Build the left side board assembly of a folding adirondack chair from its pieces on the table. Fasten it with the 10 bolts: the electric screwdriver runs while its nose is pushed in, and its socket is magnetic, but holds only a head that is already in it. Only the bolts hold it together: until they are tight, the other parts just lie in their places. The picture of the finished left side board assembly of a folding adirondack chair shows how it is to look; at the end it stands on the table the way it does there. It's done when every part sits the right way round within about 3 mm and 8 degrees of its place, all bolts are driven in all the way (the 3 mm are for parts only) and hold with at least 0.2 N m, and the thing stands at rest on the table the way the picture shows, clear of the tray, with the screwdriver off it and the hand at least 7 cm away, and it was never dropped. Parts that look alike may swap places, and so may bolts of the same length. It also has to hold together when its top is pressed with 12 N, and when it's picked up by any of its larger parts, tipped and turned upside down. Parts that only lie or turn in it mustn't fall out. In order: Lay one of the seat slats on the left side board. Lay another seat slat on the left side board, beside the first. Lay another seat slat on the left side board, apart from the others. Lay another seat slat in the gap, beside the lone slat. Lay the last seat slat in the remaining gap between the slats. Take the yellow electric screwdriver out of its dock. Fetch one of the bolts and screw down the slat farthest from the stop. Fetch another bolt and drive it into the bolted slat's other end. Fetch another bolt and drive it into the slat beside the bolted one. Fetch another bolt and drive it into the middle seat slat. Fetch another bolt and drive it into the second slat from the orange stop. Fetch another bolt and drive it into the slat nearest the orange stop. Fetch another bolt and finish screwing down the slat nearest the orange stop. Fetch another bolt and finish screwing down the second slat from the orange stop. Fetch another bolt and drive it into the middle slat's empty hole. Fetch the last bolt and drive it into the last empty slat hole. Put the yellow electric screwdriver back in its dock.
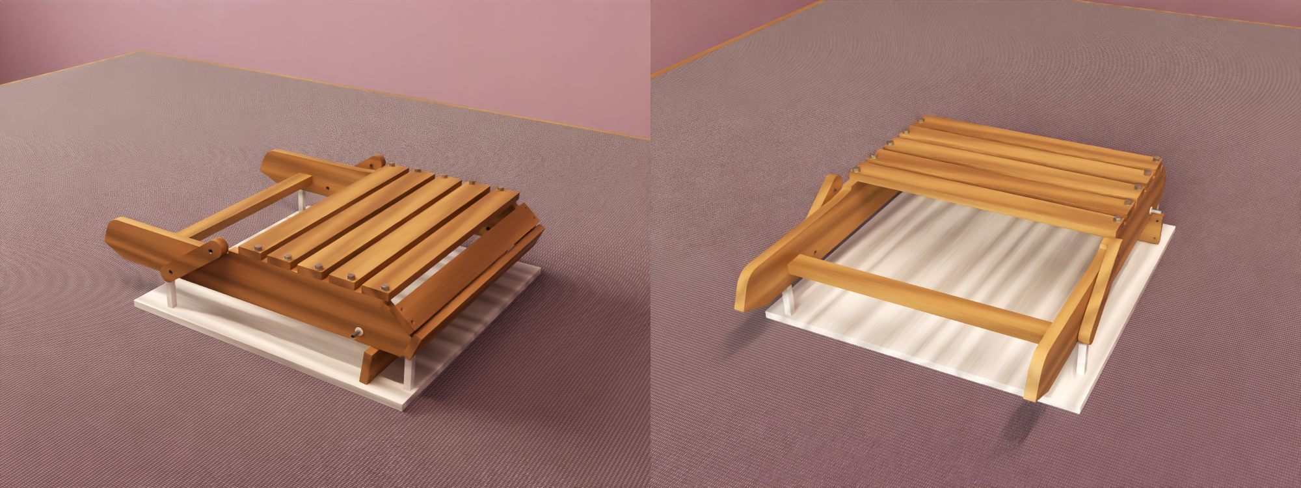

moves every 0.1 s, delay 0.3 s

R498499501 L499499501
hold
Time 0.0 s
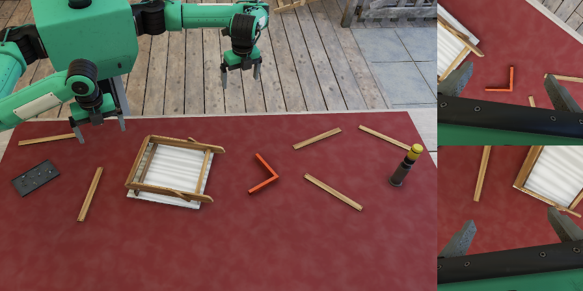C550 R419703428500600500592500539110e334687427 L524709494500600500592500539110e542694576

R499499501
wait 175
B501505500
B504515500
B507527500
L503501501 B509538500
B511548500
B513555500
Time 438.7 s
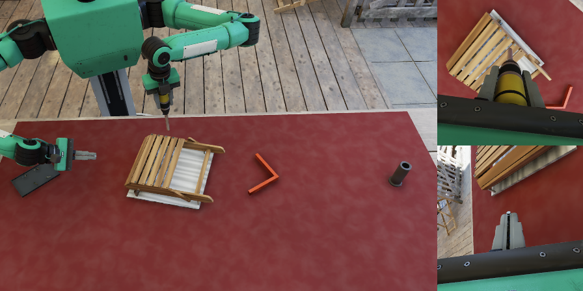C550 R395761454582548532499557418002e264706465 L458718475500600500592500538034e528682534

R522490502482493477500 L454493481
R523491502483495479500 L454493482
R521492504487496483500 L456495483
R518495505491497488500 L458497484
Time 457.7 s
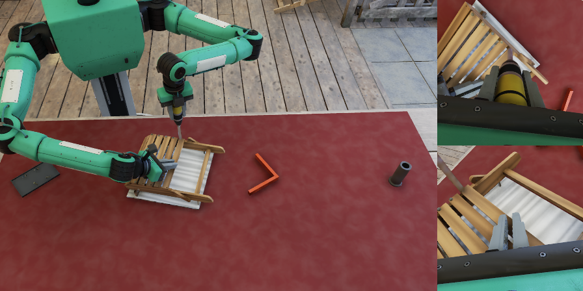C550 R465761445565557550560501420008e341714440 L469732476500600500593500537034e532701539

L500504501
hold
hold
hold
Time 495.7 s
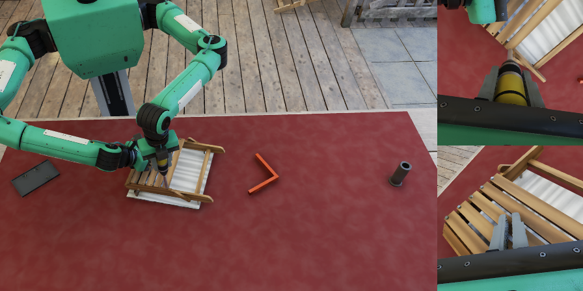C550 R453761455565557549560500420007e330697439 L460732421500600500593500537034e499685505

hold
hold
L500504501
hold
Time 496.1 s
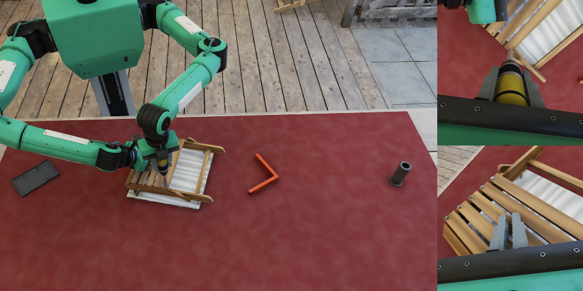C550 R453761455565557549560500420007e330697439 L460733421500600501593500537034e499688505

L500505501
hold
hold
hold
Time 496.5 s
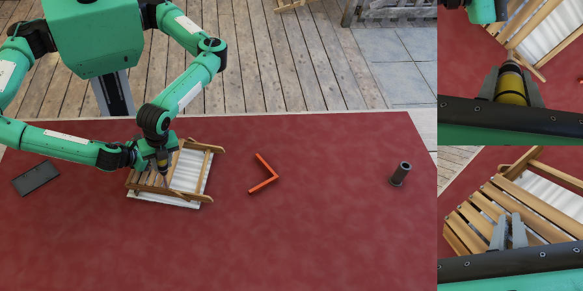C550 R453761455565557549560500420007e330697439 L460733421500600500593500537034e499688505

hold
hold
hold
hold
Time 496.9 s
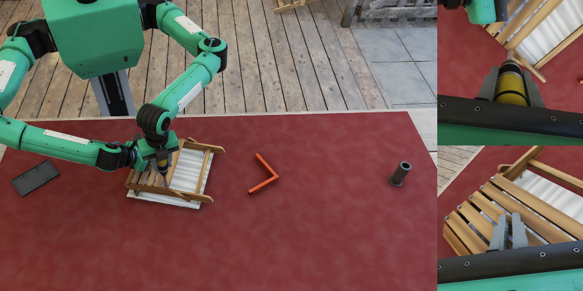C550 R453761455565557549560500420007e330697439 L460733421500600500593500537034e499688505

L500505500
hold
hold
hold
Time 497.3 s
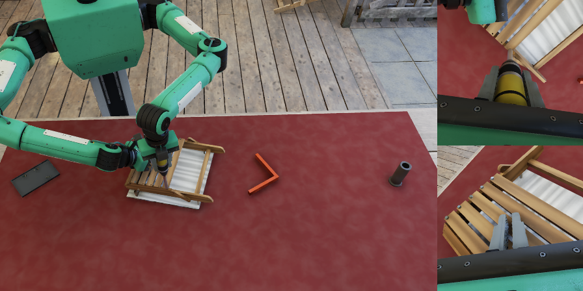C550 R453761455565557549560500420007e330697439 L460733421500600500593500538034e499688505

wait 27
L500504501
L500503501
L500500501
L500498501
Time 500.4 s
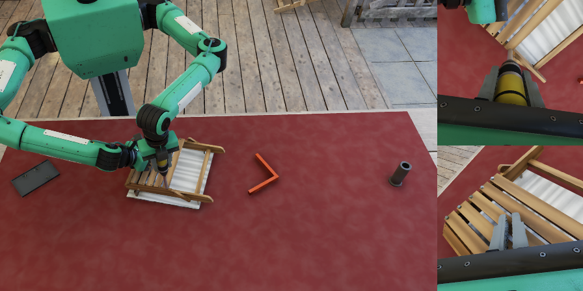C550 R453761455565557549560500420007e330697439 L460733421500600501593499537034e499688505

L501496501
L501494501
L500491501
L500487501
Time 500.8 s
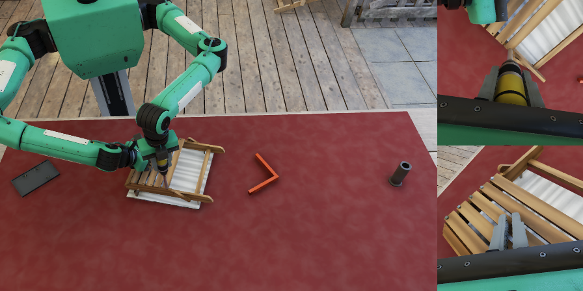C550 R453761455565557549560500420007e330697439 L460732421500600500593500537034e499688505

L499485502
R499499502 L499488502
R499495502 L500489500
R496489501500501501500 L500492500
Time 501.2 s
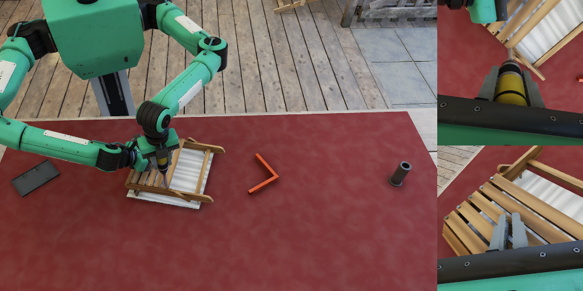C550 R453761455565557549560500420007e330697439 L460729421500600500593500537034e499686505

R490484501499501503500
R479482501498501505500
R469481501498502507505
R461483500497503509500
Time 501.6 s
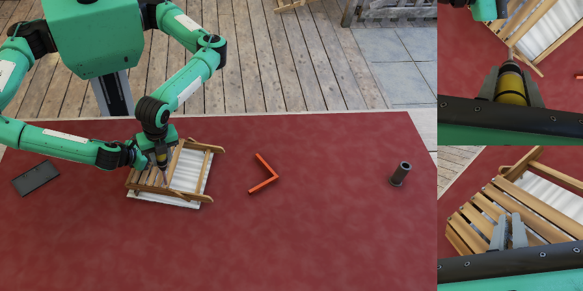C550 R452759455565558549560501420007e329695439 L460726421500600500593500537034e499684505

R455486500497503510503e472464509
R451489501497503511500
R450490502496503512500
R450491502496503512500
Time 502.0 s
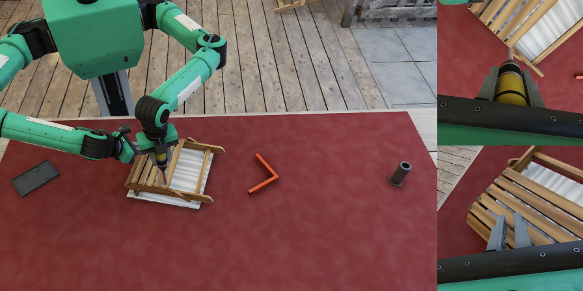C550 R440751455560566545557504418012e320682440 L460725421500600500593500537034e499684505

R449493500496504512500
R448496500496504512500e464490515
R448499501495504512500e459506514
R447503501495504512500e458516514
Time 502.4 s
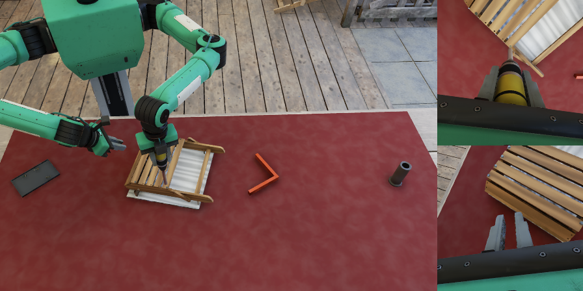C550 R418747455551577538551508414015e305667447 L460725421500600500593500537034e498684505

R447506500495504511500e459520515
R448509500495504511500e461522515
R449512500495505511500
R449515500495505511500e467521518
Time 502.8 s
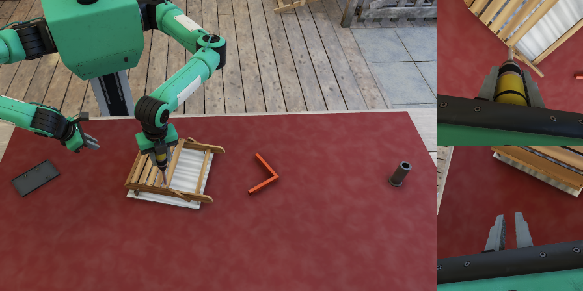C550 R395746455539587529544510411015e287667454 L460726421500600500593500537034e498684505

R449516500495504511500
R449518501494504511500e469526522
R451519501494505511500
R452521501494505510500
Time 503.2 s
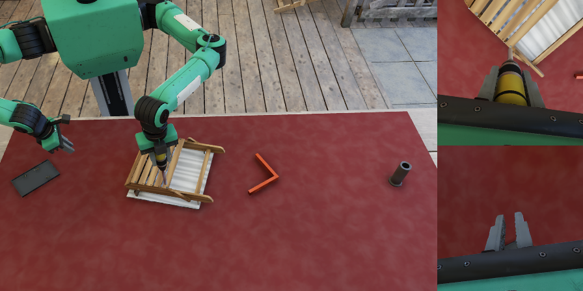C550 R372752455527594520535510407015e269676463 L460726421500600500593500537034e499684505

R453523501494505509500e475523526
R455524501495504509500 Le498504498
R459524501495504509500
R468521500496503507500
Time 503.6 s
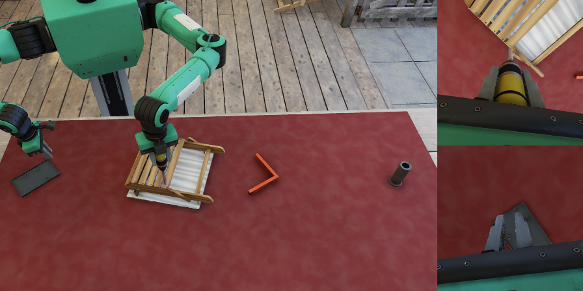C550 R348761455512599509527505404015e252689477 L460726421500600500593500537034e499683505

R477518500497502505500e492510512
R486515501498502503500
R494510501
R499505500
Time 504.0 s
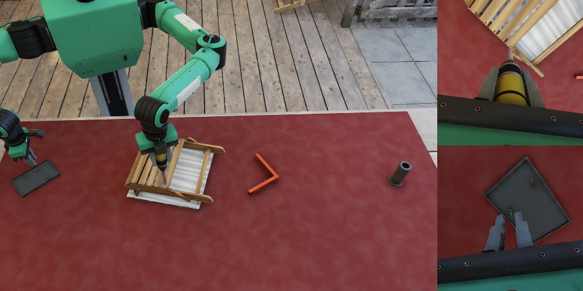C550 R332772454502600502521502402015e246695486 L460725421500600500593500537034e499685505

hold
hold
hold
hold
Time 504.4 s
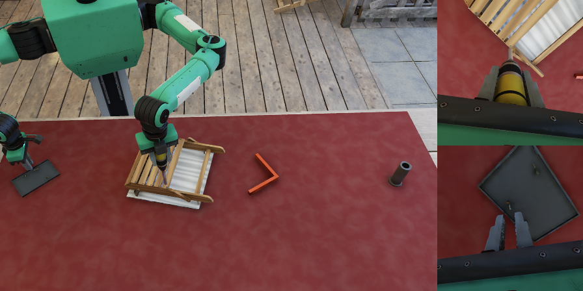C550 R329776454500600501519501402015e246696487 L460725421500600500593500537034e498685505

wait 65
R501500502499499500491
R503501502
R506503503500498500500
R508506503500497500500
R508507503500497500500
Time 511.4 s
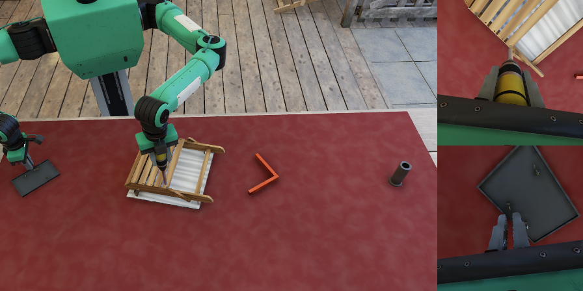C550 R329776454500600500520500402003e246696487 L460726421500600500593500537034e498685505

R506506502
R504504502500499500500
R502502502
R502501501
